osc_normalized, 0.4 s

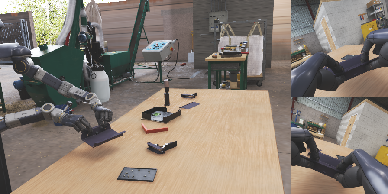R 680 -39 108, 59 19 -79, 80 -31 52, 0, tips 14 42 124, 21 54 126, 7 52 125, -10 43 56, -22 41 51. L 711 40 107, 30 -54 -79, -79 31 -52, 0, tips 18 -42 123, 25 -54 126, 9 -52 125, -10 -43 56, -22 -42 51. Base. Camera 1428 -1146 580, -36 90 -23, 93 35 -6

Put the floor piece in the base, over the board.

[-0.003, -0.011, 0.002, 0.000, 0.000, 0.000, 1.00, 0.000, 0.000, 0.000, 0.000, 0.000, 0.000, 0.000, 0.000, 0.000, 0.000, 0.000, 0.000, 0.000, 0.000, 0.000, -0.004, -0.009, 0.004, 0.000, 0.000, 0.000, 1.00, -0.010, -0.001, 0.000, 0.000, 0.000, 0.000, 0.000, 0.000, 0.000, 0.000, 0.000, 0.000, 0.000, 0.000, 0.000, 0.047, 0.108, -0.002]
